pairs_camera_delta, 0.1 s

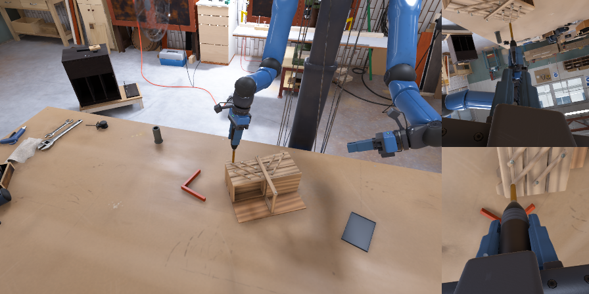R 53 -32 1069, -16 82 56, 33 57 -75, 33. L 434 1 877, -83 17 53, -49 22 -84, 10. Base. Camera 948, -1 -75 -67

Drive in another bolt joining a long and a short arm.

R: position x=-1 y=+1 z=+0 grip=-33 | L: position x=+0 y=+0 z=+0 grip=+1 | base forward=+0 left=+0 turn_left=+0.0
